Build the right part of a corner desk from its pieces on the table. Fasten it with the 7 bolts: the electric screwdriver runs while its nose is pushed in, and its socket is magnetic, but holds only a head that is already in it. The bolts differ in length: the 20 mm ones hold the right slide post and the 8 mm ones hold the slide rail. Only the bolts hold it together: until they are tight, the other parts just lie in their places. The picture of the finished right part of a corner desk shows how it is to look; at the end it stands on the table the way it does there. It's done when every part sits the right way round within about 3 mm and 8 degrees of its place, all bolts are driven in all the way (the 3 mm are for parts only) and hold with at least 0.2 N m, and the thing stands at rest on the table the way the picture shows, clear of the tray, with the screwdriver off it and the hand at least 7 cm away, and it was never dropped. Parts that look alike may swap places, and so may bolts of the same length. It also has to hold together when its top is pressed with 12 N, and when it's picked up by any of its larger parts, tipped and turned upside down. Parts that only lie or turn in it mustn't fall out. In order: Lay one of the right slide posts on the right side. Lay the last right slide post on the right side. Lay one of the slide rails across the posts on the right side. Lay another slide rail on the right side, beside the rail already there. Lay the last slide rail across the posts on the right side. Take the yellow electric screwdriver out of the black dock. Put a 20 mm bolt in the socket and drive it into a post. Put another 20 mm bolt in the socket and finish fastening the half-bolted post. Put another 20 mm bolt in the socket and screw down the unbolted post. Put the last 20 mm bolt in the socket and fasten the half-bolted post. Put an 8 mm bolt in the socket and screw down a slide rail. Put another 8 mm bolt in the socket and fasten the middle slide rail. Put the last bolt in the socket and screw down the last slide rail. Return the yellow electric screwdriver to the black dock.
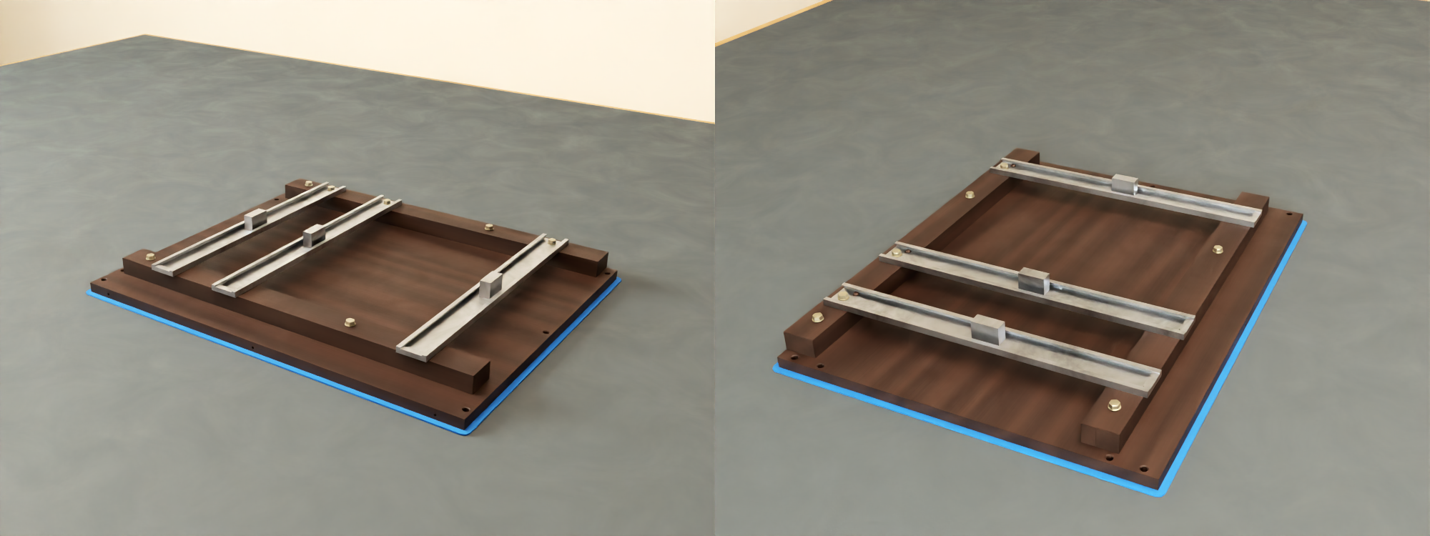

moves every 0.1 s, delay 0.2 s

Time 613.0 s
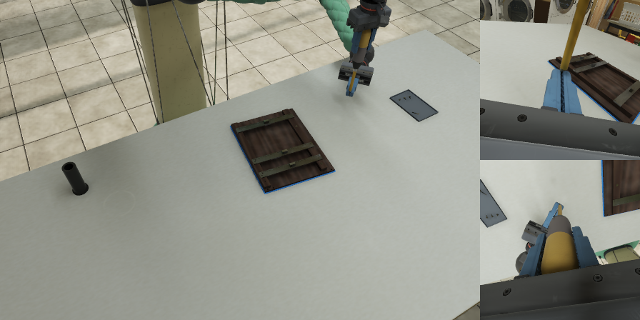C550 R593675507501600500407501465035e473600469 L594717506465510407406500535002e578685677

R498500500
R498499501
R498498501
hold
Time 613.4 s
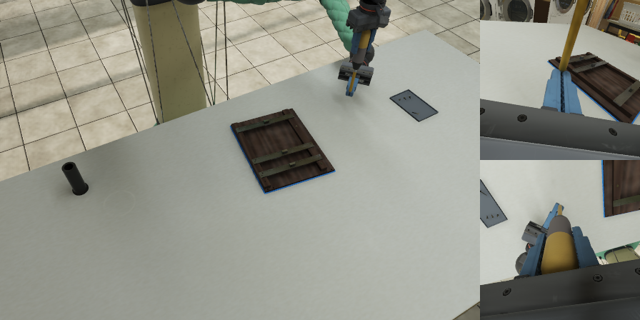C550 R593675506501600500407501465035e473599469 L594717506465510407406500535002e578685677

R498499501
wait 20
R497499501
R498497501
R498496501
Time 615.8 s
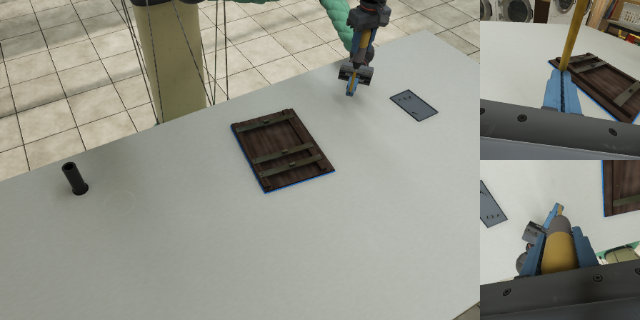C550 R593675507501600500406501465035e473599469 L594717506465510407406500535002e578686677

R498498501
R498500501
R498501500
R498502500
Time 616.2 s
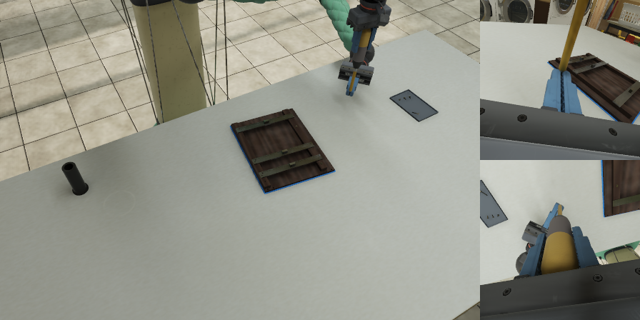C550 R593675507501600500406501465035e473599469 L594717506465509407406500535002e577686677

R498503501
R499503501
R498502501
R497500502
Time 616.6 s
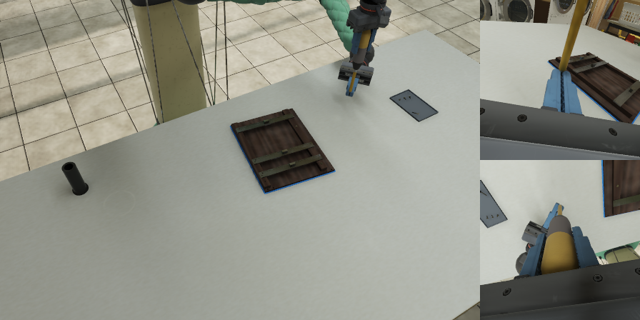C550 R593675506501600500406501465035e473600469 L594717506465510407406500535002e577686677

R497498501
R498498500
R498497500
hold
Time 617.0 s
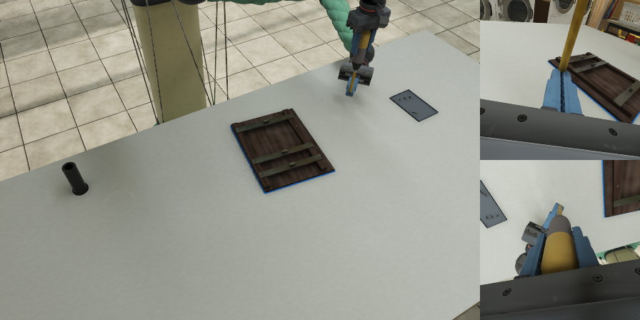C550 R593675507501600500407501464035e473600469 L594717506465510407406500535002e578685677

R498498501
hold
hold
hold
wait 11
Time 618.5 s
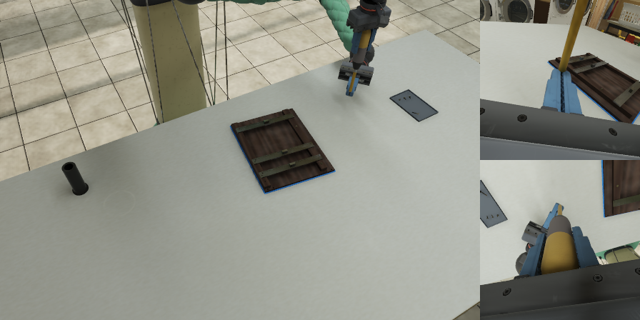C550 R593675506501600500406501465035e473599469 L594717506465509407406500535002e577686677

hold
hold
hold
hold
L499497501500500500511
L499498501
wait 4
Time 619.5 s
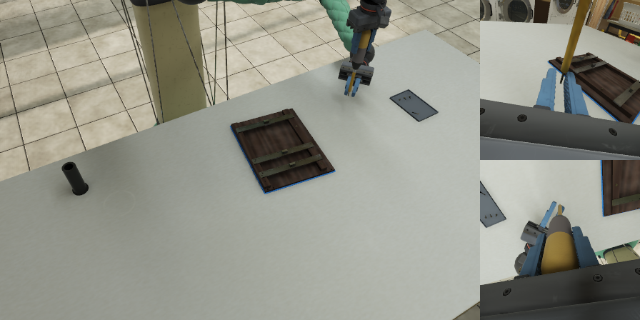C550 R593675507500600501406500465035e473600469 L594717506465510407406500535013e578685677

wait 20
L500497505
R498497500 L502496509
R494492495 L507494514
R488486489 L512492516500501498500e506493506
R478487479 L517491515499502490500
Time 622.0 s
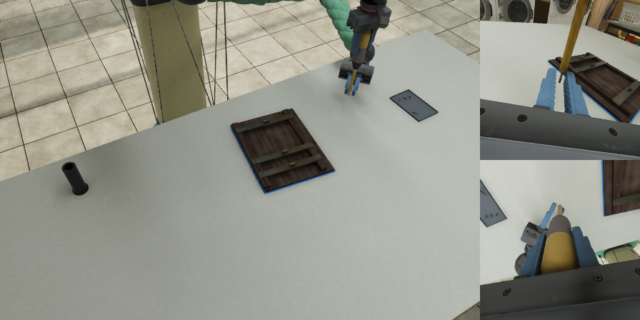C550 R593675506500600500406500465035e472599468 L595716509465509407406500535013e578684680

R470492471 L521492511498503480500
R465494464 L521495507498506472500e519485496
R464495463 L519498504498508468500
R463498461 L518499504498509466500
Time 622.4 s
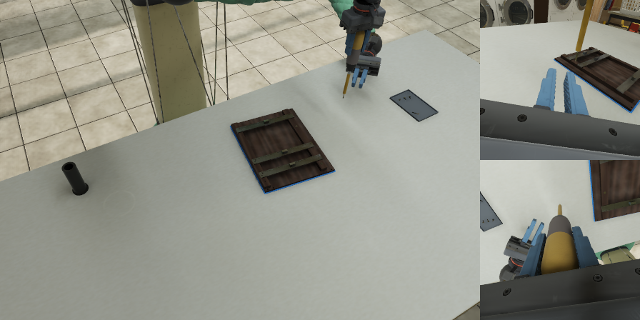C550 R583672496501600500406501465035e460597460 L603713514464515408410519539013e583678682

R465500464 L516499504498510467503
R464501465 L516499503498512468500
R463502464 L515501502497513468500
R463504464 L514501500497514468495
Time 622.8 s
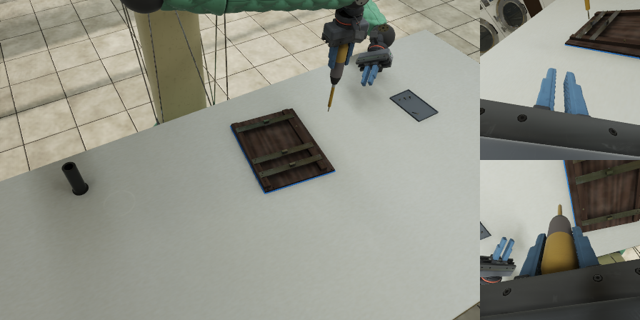C550 R569672480501600500407501465035e444596451 L611714516463531413436559549016e591671681

R464505464 L514500500498516469500e516490482
R464506463 L516499500498518470500
R465506464 L514500500497518471500
R463507464 L514500499497519471500
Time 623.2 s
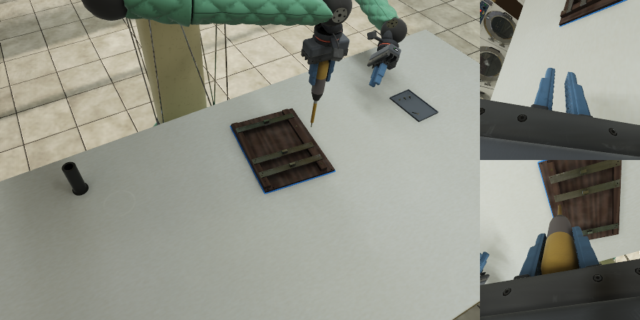C550 R554675464500600500407501465035e428597446 L618714516462546420481581556011e597666677

R464508465 L514500500497520472500
R464510465 L514500500497522474500
R464512466 L513501500498523475500
R465516467 L513502500498524475503
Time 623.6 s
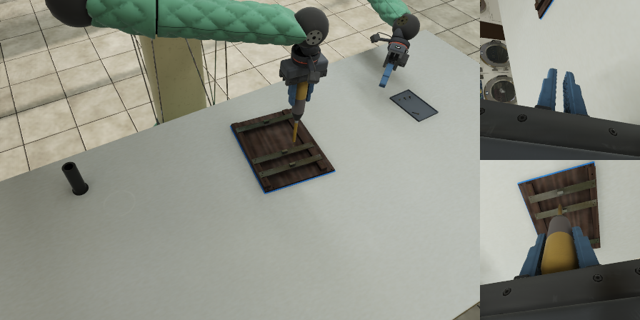C550 R539679448500600500407501464035e412599442 L624715515462559429533581549011e601663671

R469519470 L512501500497525476500
R475519476 L513501500497526477500
R482517484e497509501 L514501500497527479496
R489514492 L514501500497528480500
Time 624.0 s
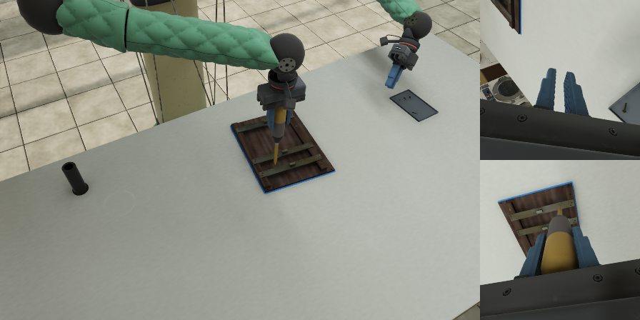C550 R526688434500600500406501465035e401603441 L630717515461571441574562527014e606660664

R494510497 L513501500497529481500
R497504500 L513501500498529482500
R498499500 L513500500498530483500
L512500500498531484500
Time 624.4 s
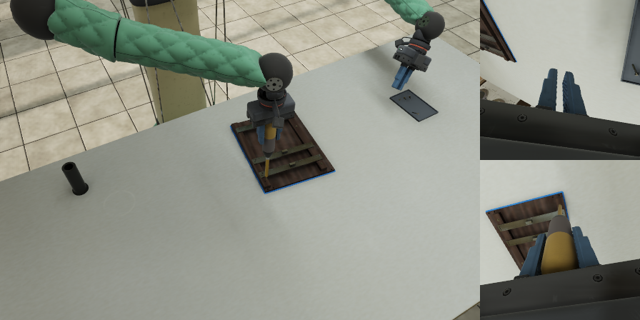C550 R522694430500600500406500465035e399605441 L636718514461580454592538488010e609658655

L511501499497531486500
L511501499497531487500
L512501500498533488500
L512501500498534490500
